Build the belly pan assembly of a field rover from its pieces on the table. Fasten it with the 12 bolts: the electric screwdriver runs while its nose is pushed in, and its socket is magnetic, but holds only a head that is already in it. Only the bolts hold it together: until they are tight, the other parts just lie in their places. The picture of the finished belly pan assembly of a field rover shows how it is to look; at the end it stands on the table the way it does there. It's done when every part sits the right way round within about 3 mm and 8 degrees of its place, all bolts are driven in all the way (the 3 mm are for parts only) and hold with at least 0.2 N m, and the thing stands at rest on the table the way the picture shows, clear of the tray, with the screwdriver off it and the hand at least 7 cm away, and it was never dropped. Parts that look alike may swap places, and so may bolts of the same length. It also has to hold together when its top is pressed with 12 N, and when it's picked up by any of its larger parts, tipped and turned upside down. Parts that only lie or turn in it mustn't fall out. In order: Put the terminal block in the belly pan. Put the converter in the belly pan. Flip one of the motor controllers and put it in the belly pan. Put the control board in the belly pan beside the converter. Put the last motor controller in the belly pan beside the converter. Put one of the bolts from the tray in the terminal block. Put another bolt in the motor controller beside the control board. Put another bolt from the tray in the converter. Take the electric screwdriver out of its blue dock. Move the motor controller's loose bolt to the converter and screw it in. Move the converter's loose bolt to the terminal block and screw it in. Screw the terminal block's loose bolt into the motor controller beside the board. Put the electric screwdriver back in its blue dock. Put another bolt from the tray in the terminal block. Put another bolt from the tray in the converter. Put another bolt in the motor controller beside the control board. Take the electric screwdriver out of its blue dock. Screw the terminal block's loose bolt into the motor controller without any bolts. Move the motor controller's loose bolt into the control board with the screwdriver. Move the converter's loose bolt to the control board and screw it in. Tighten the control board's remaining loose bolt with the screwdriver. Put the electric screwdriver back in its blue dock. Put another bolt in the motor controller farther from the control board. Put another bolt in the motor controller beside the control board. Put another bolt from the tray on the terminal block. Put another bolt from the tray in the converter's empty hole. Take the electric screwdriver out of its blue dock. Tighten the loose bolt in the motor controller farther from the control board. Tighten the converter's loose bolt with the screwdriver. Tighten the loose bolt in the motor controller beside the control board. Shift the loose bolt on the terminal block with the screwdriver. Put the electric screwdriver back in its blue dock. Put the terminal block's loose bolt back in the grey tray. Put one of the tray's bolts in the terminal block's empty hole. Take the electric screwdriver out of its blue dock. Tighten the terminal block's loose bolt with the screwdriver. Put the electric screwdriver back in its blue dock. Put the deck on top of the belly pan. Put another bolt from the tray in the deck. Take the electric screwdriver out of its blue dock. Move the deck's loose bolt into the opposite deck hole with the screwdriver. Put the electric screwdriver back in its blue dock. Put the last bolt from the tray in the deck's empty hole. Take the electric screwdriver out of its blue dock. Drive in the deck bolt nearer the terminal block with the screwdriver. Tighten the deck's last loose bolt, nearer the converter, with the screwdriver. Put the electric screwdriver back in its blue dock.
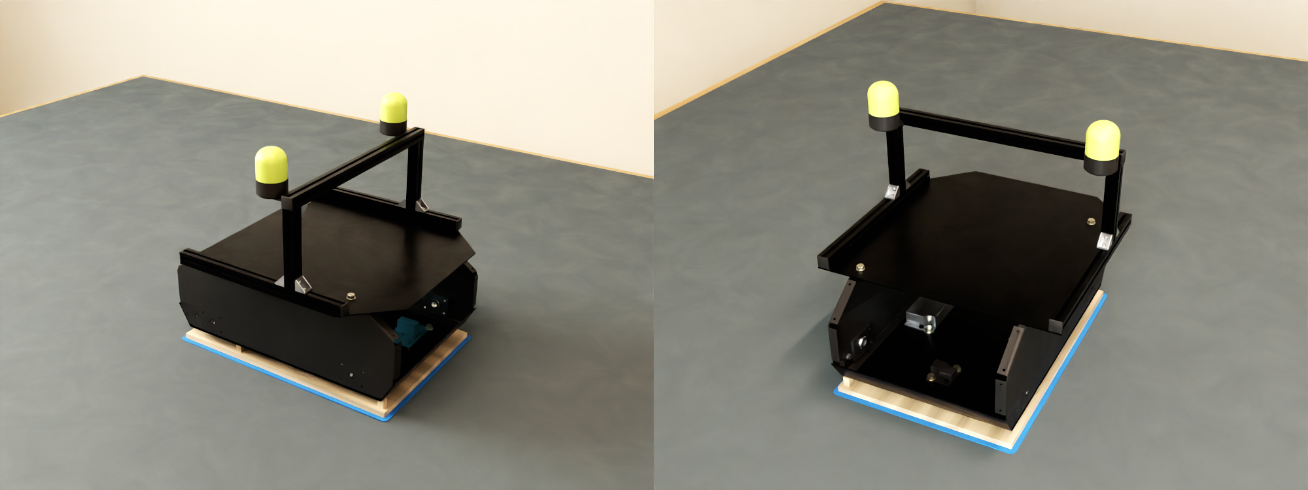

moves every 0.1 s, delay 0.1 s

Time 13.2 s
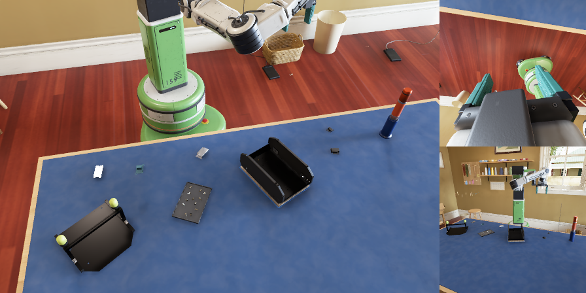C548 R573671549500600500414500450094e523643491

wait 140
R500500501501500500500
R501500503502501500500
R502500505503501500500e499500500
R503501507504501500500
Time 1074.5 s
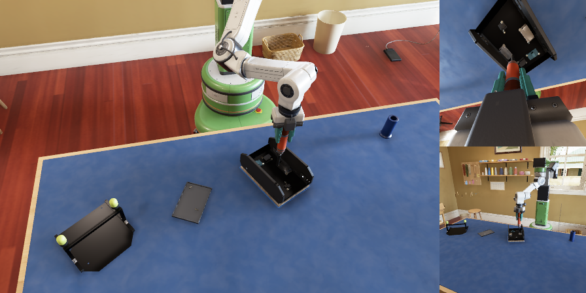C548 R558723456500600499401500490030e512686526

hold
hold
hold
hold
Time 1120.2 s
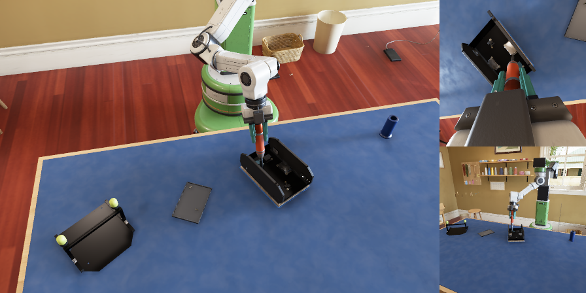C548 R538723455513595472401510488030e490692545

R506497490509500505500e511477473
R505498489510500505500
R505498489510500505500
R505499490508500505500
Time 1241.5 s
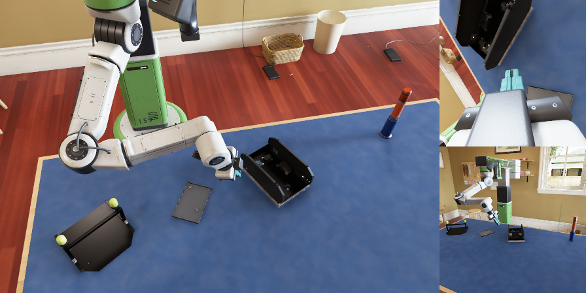C548 R519733427531589532494535407005e415676400

R521499503483474496500
R521498502483474497500
R522499501483473498500e537479492
R523500501483473499500
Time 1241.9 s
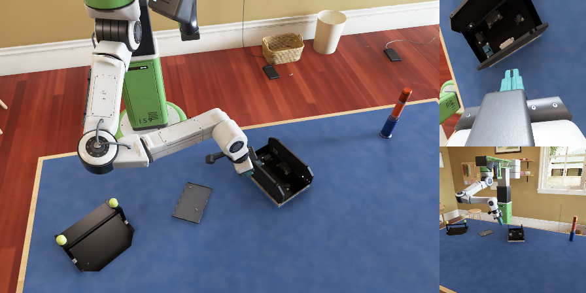C548 R529732428527594520533510406005e429670396

R523500502484473500500
R522500504484473501500
R523499504485472502500
R523498503485472502500e541478504
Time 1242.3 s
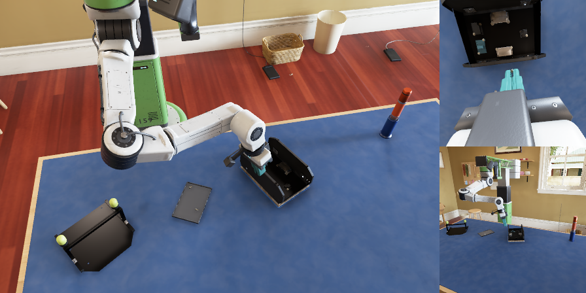C548 R538732429522597506568489427005e446661395

R523498503485473503500
R523498503486473504500
R523498503486472506500
R523498504486472507500
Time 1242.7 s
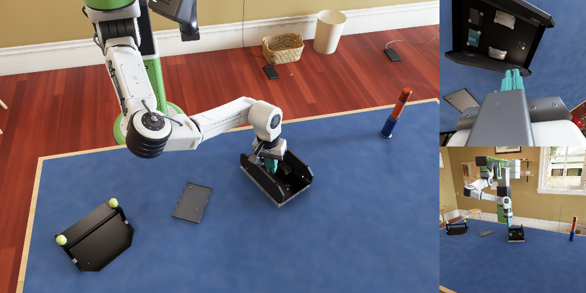C548 R550732430517598492594482470005e468651399

R523499505487472507500e540481518
R523502505488472508500
R523509505488473509500
R520521505489476509500
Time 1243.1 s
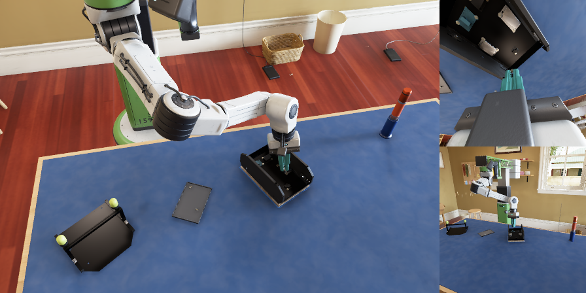C548 R560732433511597479599491514005e484645408

R512534503493484505500
R504542501497493502500e511524513
R500539500
R500529500
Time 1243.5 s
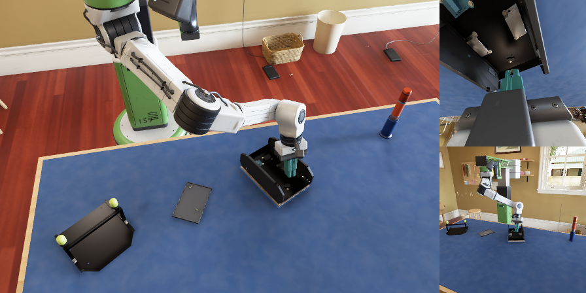C548 R564745433509596472594501533005e490651414

R499515500
R500504500
hold
hold
hold
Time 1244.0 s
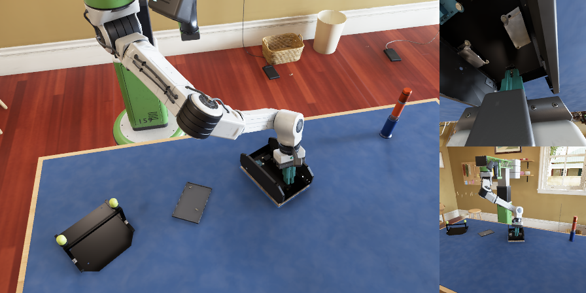C548 R564753433509596472594500533005e491656416

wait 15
R500502501
R500505501
R500506501
R500504501500500499500
R500503501
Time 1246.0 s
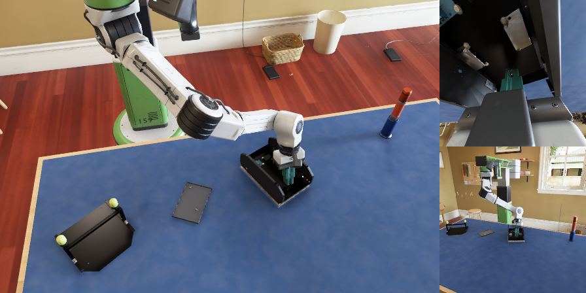C548 R564755434509596472594501533005e491658416

R500502500
hold
hold
R500500500
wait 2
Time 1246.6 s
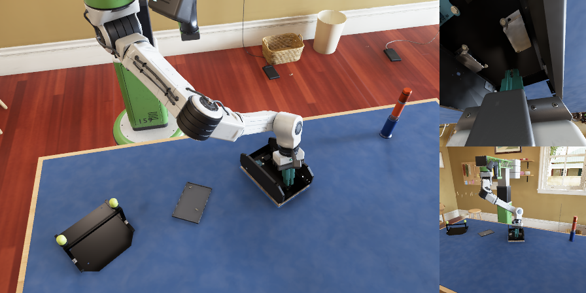C548 R564756434510596472594500533005e491659416

hold
R500501501
hold
R499502500
hold
R500502499
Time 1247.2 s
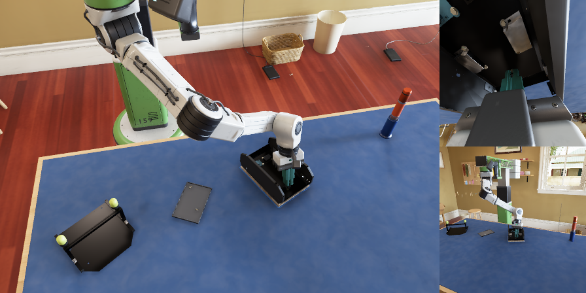C548 R564756434510596472594500533005e491659417

R501502499
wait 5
R500500500500500500514
R500500500500500500504
hold
R500499501
R500498501
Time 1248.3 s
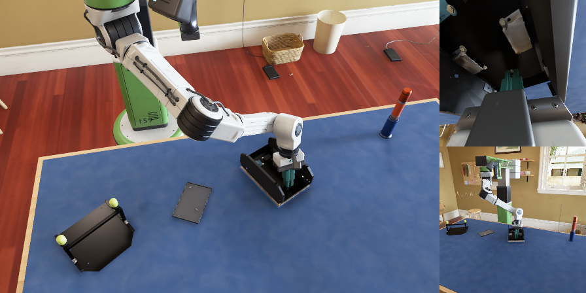C548 R564757434510596472594500533005e491660417

R500496501
R500495500
hold
hold
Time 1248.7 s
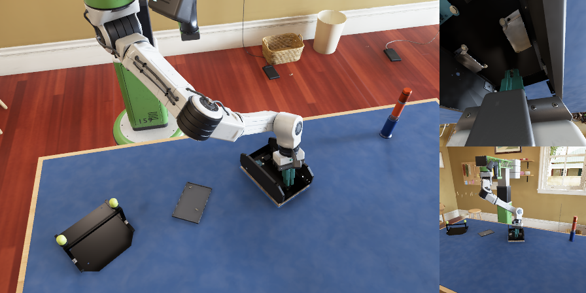C548 R564756434510596472594500533007e491659416

R500499500
hold
hold
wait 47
R500496500
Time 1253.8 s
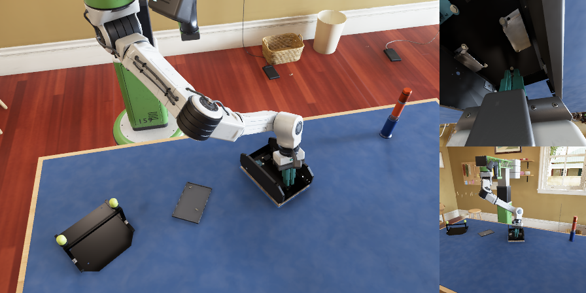C548 R565756434510596472594500533007e491659416

R500483500e501486496
R500469500
R500458499
R499457499
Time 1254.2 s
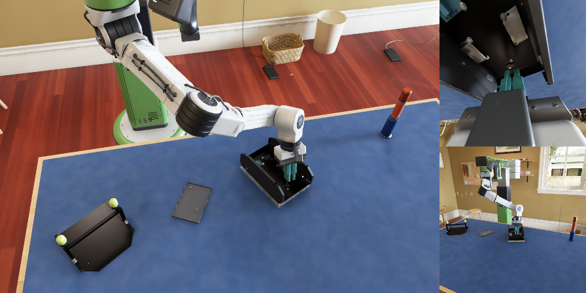C548 R565747434510596472594499533007e491654415

R499464500e497475494
R499476500
R500488500
hold
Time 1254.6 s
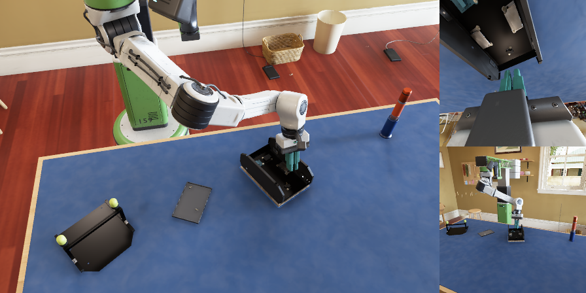C548 R564733433510596472594500533007e489643412

hold
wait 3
B498503504
B496509510
B493514516
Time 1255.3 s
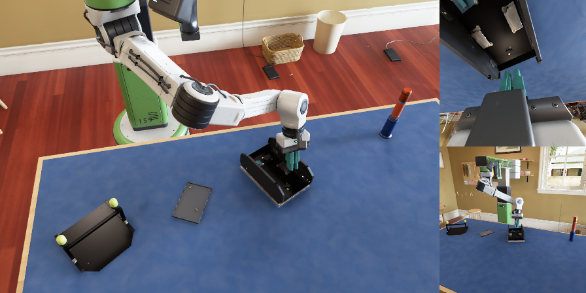C548 R565733434510596472594500533007e490643412

B490519522
B487523528
B485528533
B483532538
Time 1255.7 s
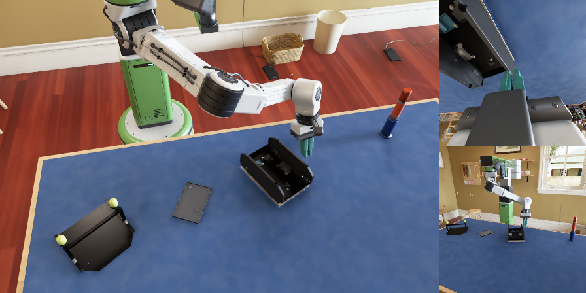C548 R584733454512596473591500541007e514643429

B481535542
B479538545
B478539547
B478540548
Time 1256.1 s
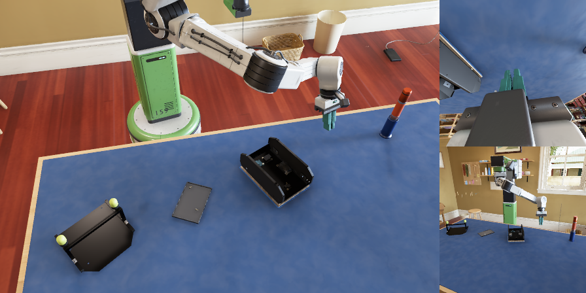C548 R608733485515596475586500551007e538643449

B477541549
B477541548
B478539546
B480537544
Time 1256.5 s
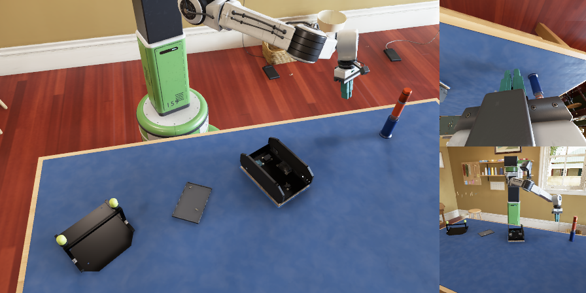C548 R633733529519596477577500564007e570643482

B481535541
B483531537
B485527533
B488523527
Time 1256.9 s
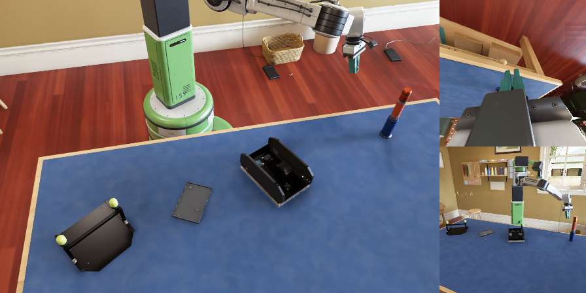C548 R650733572522596480568500574007e596643521

B491518521
B493512515
B496507508
hold
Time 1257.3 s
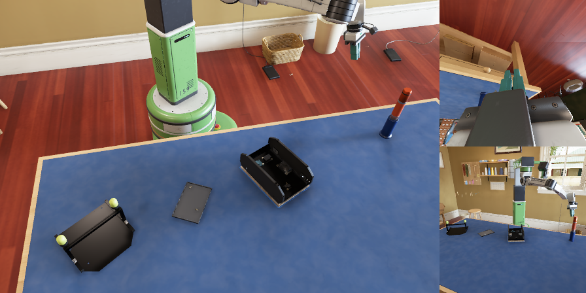C548 R655733591523596481563500577007e603643534

hold
hold
hold
hold
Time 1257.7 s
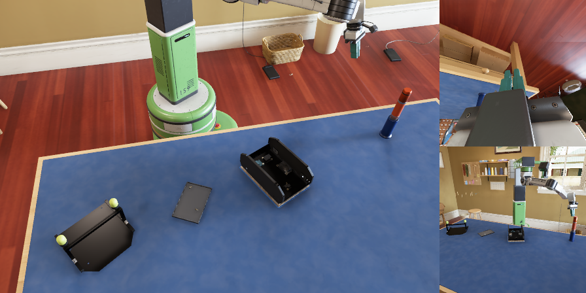C548 R655733592523596482563500578007e603643534

hold
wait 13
R500499499500501500540
R501496492502507499540
R503492482505516498540
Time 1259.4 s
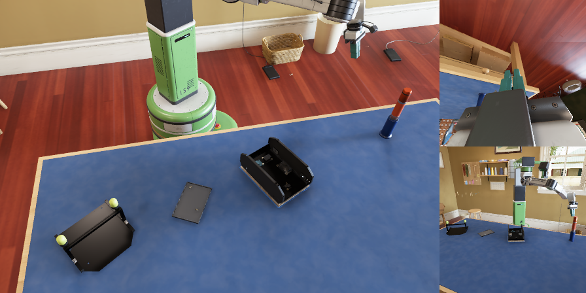C548 R655733592523596482563500577007e603643534

R504489472507523498540
R505487466508528498540e488498472
R506486464508530498538
R506486464508531498500
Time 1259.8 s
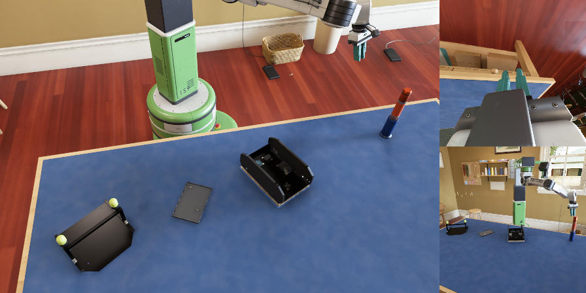C548 R657729581520597484584491553021e599643524

R506485464508531498500e486497476
R506485465508531498500
R507484465507531498500
R506486464506531499500e488497482
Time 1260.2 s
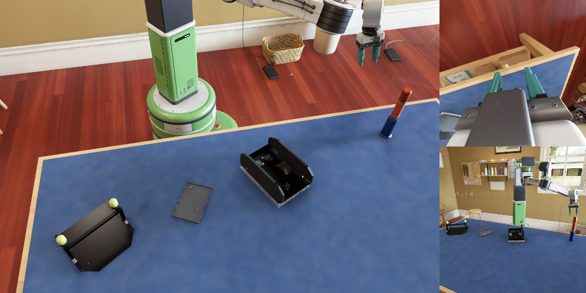C548 R660722566517598487598484509050e593642513

R506485464506531499500
R506484465506531499500
R507483465506531499500
R506486465506531500500e491496489
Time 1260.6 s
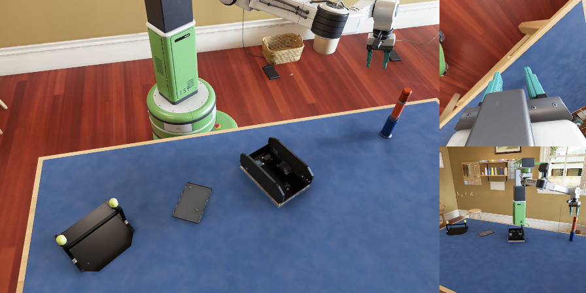C548 R663716550513599490591484462050e587641506

R506486465506531500500
R507485466505531500500
R507485465504531501500e495494495
R506484465504531501500
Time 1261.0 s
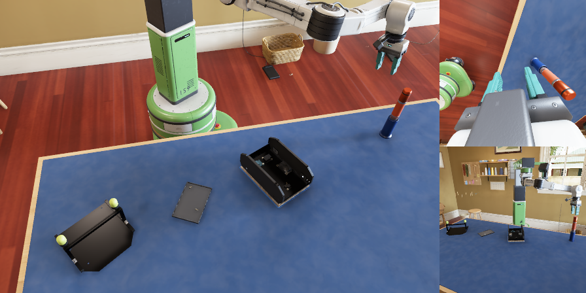C548 R666709534508599494560490420050e584639501

R506484464504531501500
R505485464504531501500
R505486465503531501500e500493500
R506486465503531501500
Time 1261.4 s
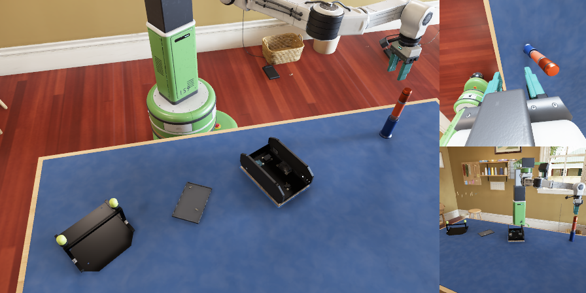C548 R668703518504600497517496402050e583637500

R506487466503531502500
R506488466502530502500e507494507
R504496473501524502500
R503506482501516501500
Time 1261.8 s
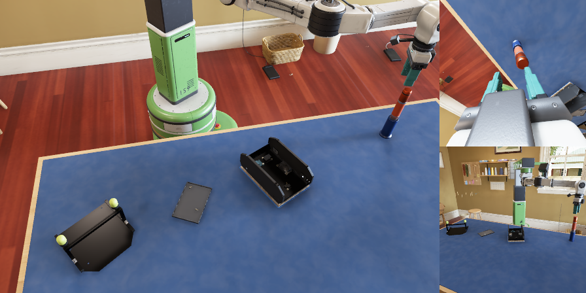C548 R671698505501600499477500403050e584636502

R501510491500508501500
hold
hold
R500500500500500499500
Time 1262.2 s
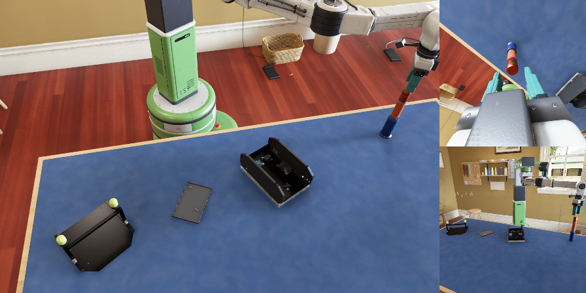C548 R672700500499600500462500407050e586637504

hold
hold
hold
hold
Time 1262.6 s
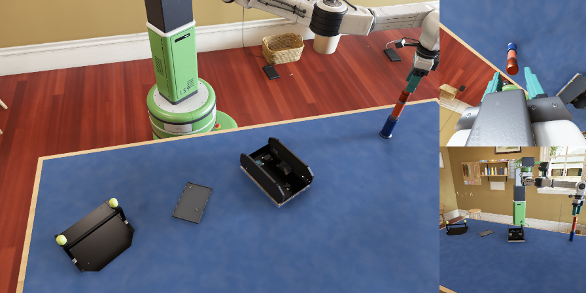C548 R672700500500600500462500407050e586637504

R500499500
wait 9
R500500500
R500508500
R501519500
R501529500
R500532500
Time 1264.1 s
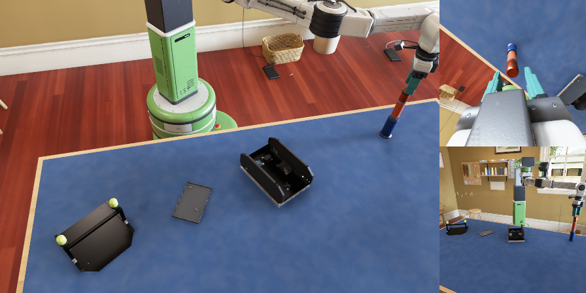C548 R672706500500600500462500407050e586641505

R500533500e503515505
R500532501
R499528500
R499523500
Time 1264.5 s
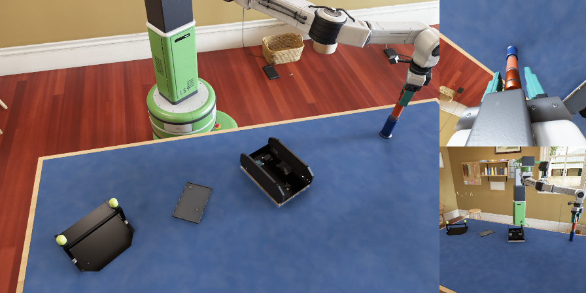C548 R672718500500600500462500407050e587646506

R500512500
R500505501
hold
hold
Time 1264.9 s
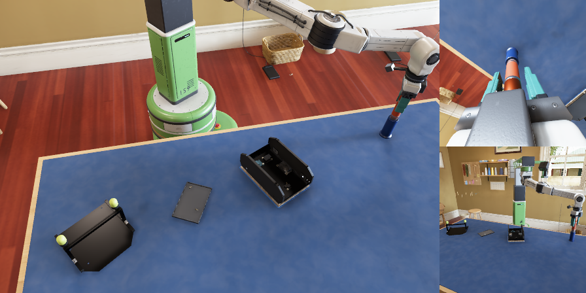C548 R672725500500600500462500407050e587650507

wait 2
R500500500
R500501500
R500502500
R501502500
R501503500
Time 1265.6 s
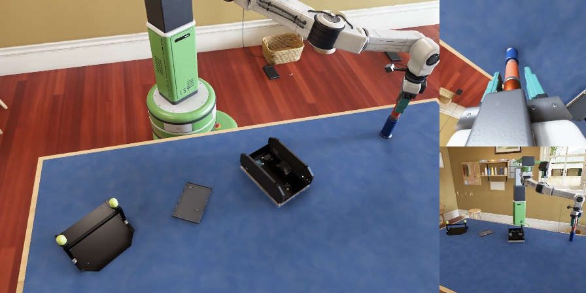C548 R672725500500600500462500407050e588651508

R500503500
R499500500
hold
hold
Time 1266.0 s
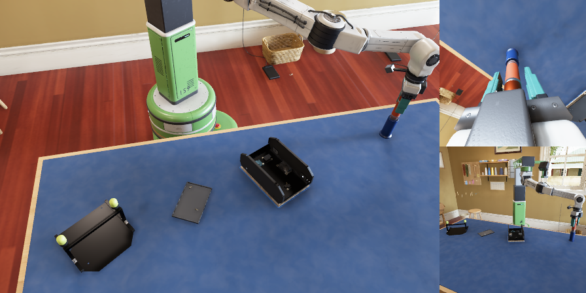C548 R672725500500600500462500407050e588651508

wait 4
R500500500500500500460
R500500500500500500460
R500500501500500500460
hold
R499500500500500500460
